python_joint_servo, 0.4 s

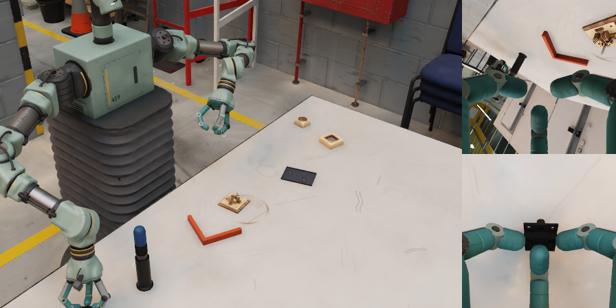R joints 88 66 -111 84 -126 72 -8, 515 -541 52, 20 -21 -96, -96 -24 -14, 18, tips 0 -23 133, 22 14 133, 1 0 127. L joints 47 67 -48 140 -109 62 128, 368 134 208, 22 -73 -64, 25 68 -69, 26, tips 0 21 132, 19 -10 132, -18 -10 133. Torso joints 337. Base. Camera 1406 -1093 1204, -51 65 -56, 78 62 2
right.servo_j([1.542, 1.160, -1.937, 1.472, -2.192, 1.259, -0.131])
right.gripper.move(0.018)
right.move_thumb(0.000, -0.023, 0.133)
right.move_index(0.022, 0.014, 0.133)
right.move_middle(0.001, 0.000, 0.127)
left.servo_j([0.816, 1.169, -0.831, 2.442, -1.905, 1.082, 2.242])
left.gripper.move(0.026)
left.move_thumb(0.000, 0.021, 0.132)
left.move_index(0.019, -0.010, 0.132)
left.move_middle(-0.018, -0.010, 0.133)
torso.move(0.337)
base.move(0.000, 0.000, 0.000)

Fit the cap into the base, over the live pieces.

right.servo_j([1.758, 1.208, -1.927, 1.545, -2.218, 1.519, -0.281])
right.gripper.move(0.003)
right.move_thumb(0.000, -0.017, 0.129)
right.move_index(0.015, 0.005, 0.128)
left.move_index(0.019, -0.011, 0.132)
